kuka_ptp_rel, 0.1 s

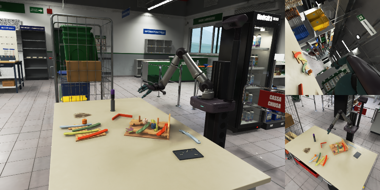R joints 52 41 2 110 -70 -73 2, 541 -253 201, 80 -6 -60, 55 48 68, 78, tips 15 5 126, 23 96 127, 6 99 126, -10 41 59, -21 40 53. Torso joints 642. Base. Camera 1220 1292 573, -40 -89 -22, -92 40 3

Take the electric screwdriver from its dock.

PTP_REL {A1 -0.01, A2 0.27, A3 0.50, A4 -0.71, A5 2.78, A6 1.69, A7 2.26}
GRIP(75.1)
SET_thumb({thumb_x 0.0, thumb_y 4.1, thumb_z 0.6})
SET_index({index_x -0.1, index_y -2.4, index_z -0.1})
SET_middle({middle_x -0.3, middle_y -2.0, middle_z 1.0})
SET_little({little_x -0.4, little_y 1.0, little_z -1.3})
